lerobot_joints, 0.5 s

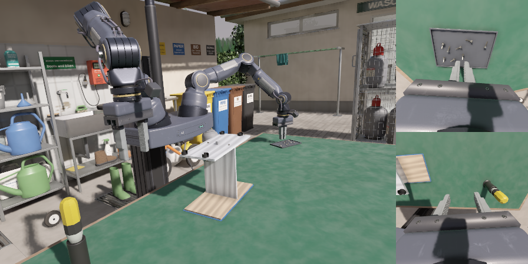R joints 51 32 22 74 -30 68 -30, 437 -542 265, -1 0 -100, 12 -99 0, 58. L joints 63 57 34 83 116 -50 -28, 413 513 38, -4 2 -100, -47 -88 0, 9. Torso joints 595. Base. Camera 929 -908 436, -61 76 -23, 79 61 -7
{"right_j1.pos": 51.0, "right_j2.pos": 31.7, "right_j3.pos": 22.1, "right_j4.pos": 74.2, "right_j5.pos": -30.5, "right_j6.pos": 67.5, "right_j7.pos": -30.0, "right_grip.pos": 53, "left_j1.pos": 63.2, "left_j2.pos": 57.2, "left_j3.pos": 33.8, "left_j4.pos": 82.7, "left_j5.pos": 115.8, "left_j6.pos": -49.8, "left_j7.pos": -28.4, "left_grip.pos": 9, "t1.pos": 594.8, "forward.pos": 0.0, "left.pos": 0.0, "turn_left.pos": 0.0}

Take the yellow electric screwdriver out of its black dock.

{"right_j1.pos": 59.7, "right_j2.pos": 40.6, "right_j3.pos": 22.5, "right_j4.pos": 54.4, "right_j5.pos": -30.2, "right_j6.pos": 74.2, "right_j7.pos": -46.1, "right_grip.pos": 53, "left_j1.pos": 63.2, "left_j2.pos": 57.2, "left_j3.pos": 33.8, "left_j4.pos": 82.7, "left_j5.pos": 115.7, "left_j6.pos": -49.8, "left_j7.pos": -28.4, "left_grip.pos": 9, "t1.pos": 594.7, "forward.pos": 0.0, "left.pos": 0.0, "turn_left.pos": 0.0}
